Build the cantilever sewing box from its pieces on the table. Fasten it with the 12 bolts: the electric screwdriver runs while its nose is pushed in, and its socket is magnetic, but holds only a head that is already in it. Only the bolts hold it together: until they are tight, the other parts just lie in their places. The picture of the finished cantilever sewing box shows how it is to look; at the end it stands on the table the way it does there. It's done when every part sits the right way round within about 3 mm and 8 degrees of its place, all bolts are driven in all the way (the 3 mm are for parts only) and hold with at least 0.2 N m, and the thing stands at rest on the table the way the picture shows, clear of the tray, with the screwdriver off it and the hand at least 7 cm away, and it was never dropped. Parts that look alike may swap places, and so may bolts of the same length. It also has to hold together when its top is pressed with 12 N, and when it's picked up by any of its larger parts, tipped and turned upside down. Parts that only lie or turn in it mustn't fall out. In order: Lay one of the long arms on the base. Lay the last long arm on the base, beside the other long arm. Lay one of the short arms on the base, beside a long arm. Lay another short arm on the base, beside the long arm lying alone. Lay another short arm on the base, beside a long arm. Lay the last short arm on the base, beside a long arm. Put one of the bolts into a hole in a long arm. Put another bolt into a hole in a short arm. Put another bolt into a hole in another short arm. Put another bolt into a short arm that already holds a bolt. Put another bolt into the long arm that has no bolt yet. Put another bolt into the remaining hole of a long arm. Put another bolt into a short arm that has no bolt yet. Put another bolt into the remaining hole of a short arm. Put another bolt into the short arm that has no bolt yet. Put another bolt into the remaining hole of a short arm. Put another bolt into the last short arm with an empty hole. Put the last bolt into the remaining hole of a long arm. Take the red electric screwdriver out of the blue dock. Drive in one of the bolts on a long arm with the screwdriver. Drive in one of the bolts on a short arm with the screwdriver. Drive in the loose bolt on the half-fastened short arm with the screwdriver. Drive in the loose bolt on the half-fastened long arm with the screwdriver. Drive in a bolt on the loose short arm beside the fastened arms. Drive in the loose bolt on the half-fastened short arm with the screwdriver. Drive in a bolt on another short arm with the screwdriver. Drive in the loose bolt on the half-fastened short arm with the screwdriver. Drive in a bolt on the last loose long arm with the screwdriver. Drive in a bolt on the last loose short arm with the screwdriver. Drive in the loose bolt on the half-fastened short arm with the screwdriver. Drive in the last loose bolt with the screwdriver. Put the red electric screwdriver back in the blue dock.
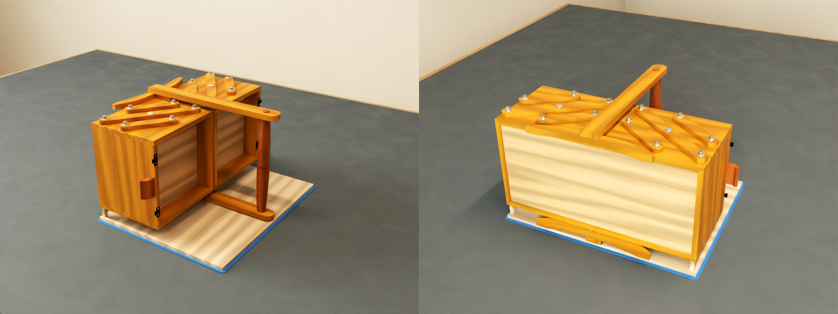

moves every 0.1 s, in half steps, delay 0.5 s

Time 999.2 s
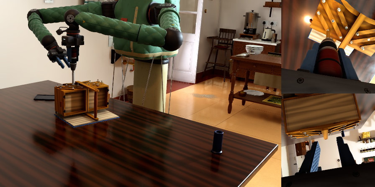C516 R395603728560556443569500573033e311541872 L414584675500600501561500579035e540547672

L504496502
hold
hold
hold
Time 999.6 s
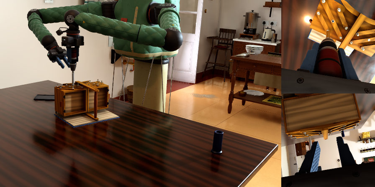C516 R395603728560556443569500573033e311541872 L414584675500600501561500579035e539547672

hold
L502496502
L502498502
hold
